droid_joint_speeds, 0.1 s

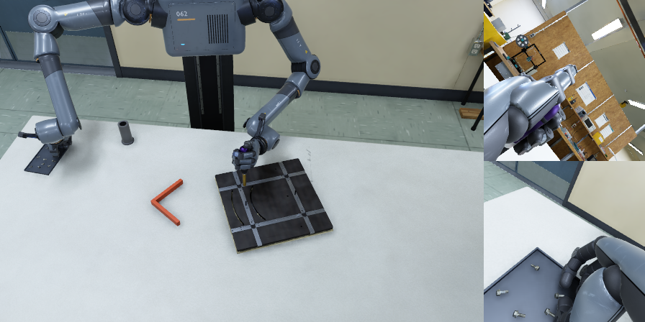R joints 26 91 -69 100 86 -83 -153, 297 -568 7, 3 -24 -97, -100 8 -5, 2, tips 17 33 108, 25 60 109, 6 43 75, -13 41 66. L joints 0 36 -41 107 42 26 74, 526 55 183, 26 -94 23, -94 -30 -19, 0, tips 70 -93 79, 25 -47 84, 6 -37 74, -13 -39 73. Torso joints 656. Base. Camera 1411 43 1087, -69 5 -73, 7 100 0

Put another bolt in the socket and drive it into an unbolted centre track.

[-0.01, -0.08, -0.01, -0.07, -0.03, 0.01, 0.00, 0.98, 0.000, 0.000, 0.000, 0.000, 0.000, 0.000, 0.000, 0.000, 0.000, 0.000, 0.000, 0.000, 0.00, 0.00, 0.00, 0.00, 0.00, 0.00, 0.00, 1.00, 0.000, 0.000, 0.000, 0.000, 0.000, 0.000, 0.000, 0.000, 0.000, 0.000, 0.000, 0.000, 0.000, 0.000, 0.000, 0.00]
